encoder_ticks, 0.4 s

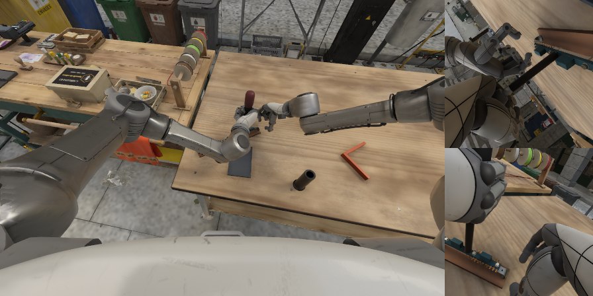R joints 67 56 -109 93 20 -10 92, 650 -187 38, -11 23 -97, 90 43 0, 21, tips 15 25 122, 17 77 123, 7 47 80, -11 44 71. L joints 65 17 -108 86 -26 -78 33, 670 -66 136, 92 39 -8, -38 92 10, 0, tips 23 -67 113, 22 -45 68, 6 -43 69, -11 -41 63. Torso joints 759. Base. Head 0 58. Camera 125 -2 683, 53 0 -85, 0 -100 0
2813,2683,805,3108,2275,1934,3090,21,15,25,122,17,77,123,7,47,80,-11,44,71,2790,2240,822,3021,1754,1157,2421,0,23,-67,113,22,-45,68,6,-43,69,-11,-41,63,759,0,0,2048,2048,2709

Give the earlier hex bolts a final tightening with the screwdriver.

2814,2682,804,3107,2276,1936,3090,21,15,25,122,17,77,123,7,47,79,-11,44,71,2784,2234,817,3008,1746,1158,2425,0,25,-72,111,22,-48,65,6,-48,65,-11,-47,59,759,0,0,2048,2048,2708
